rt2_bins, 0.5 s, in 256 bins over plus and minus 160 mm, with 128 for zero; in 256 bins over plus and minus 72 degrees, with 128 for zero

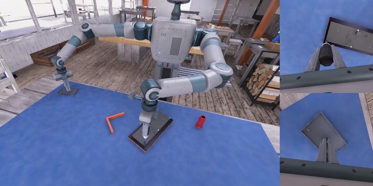R 403 -777 30, -1 0 -100, -83 56 0, 2. L 706 -10 166, 0 0 -100, -100 1 0, 32. Base. Camera 1121 57 726, -77 -20 -61, -29 96 4

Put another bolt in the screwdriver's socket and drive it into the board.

0 135 159 148 139 122 155 244 110 110 162 128 128 123 211 128 128 128
